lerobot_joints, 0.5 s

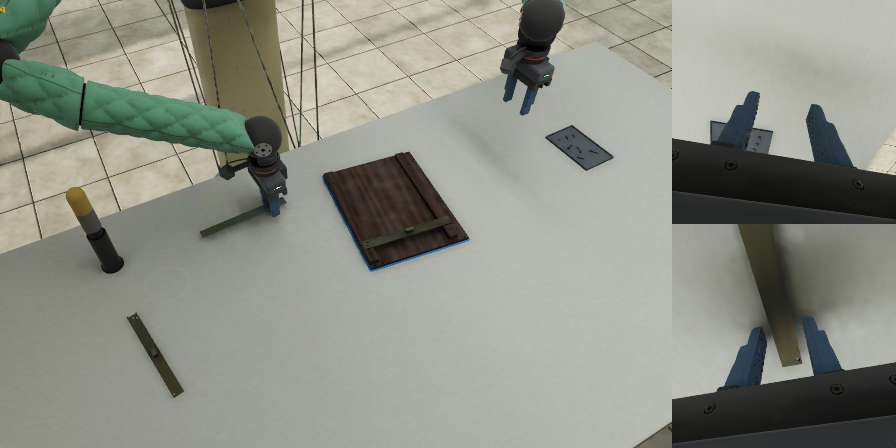R joints 63 47 -104 111 -122 67 -19, 583 -191 15, 0 0 -100, -100 -4 0, 38. L joints 56 62 -72 105 71 -82 133, 711 395 182, 0 0 -100, -100 0 0, 48. Torso joints 841. Base. Camera 1433 -460 966, -58 30 -76, 47 88 -1
{"right_j1.pos": 62.6, "right_j2.pos": 47.3, "right_j3.pos": -103.9, "right_j4.pos": 111.4, "right_j5.pos": -122.5, "right_j6.pos": 66.8, "right_j7.pos": -19.0, "right_grip.pos": 34, "left_j1.pos": 55.7, "left_j2.pos": 61.6, "left_j3.pos": -72.0, "left_j4.pos": 105.5, "left_j5.pos": 71.1, "left_j6.pos": -81.9, "left_j7.pos": 132.7, "left_grip.pos": 44, "t1.pos": 840.5, "forward.pos": 0.0, "left.pos": 0.0, "turn_left.pos": 0.0}

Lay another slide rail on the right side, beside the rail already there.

{"right_j1.pos": 62.6, "right_j2.pos": 47.3, "right_j3.pos": -103.9, "right_j4.pos": 111.3, "right_j5.pos": -122.4, "right_j6.pos": 66.8, "right_j7.pos": -19.1, "right_grip.pos": 0, "left_j1.pos": 55.7, "left_j2.pos": 61.6, "left_j3.pos": -72.0, "left_j4.pos": 105.4, "left_j5.pos": 71.1, "left_j6.pos": -81.9, "left_j7.pos": 132.7, "left_grip.pos": 44, "t1.pos": 840.5, "forward.pos": 0.0, "left.pos": 0.0, "turn_left.pos": 0.0}
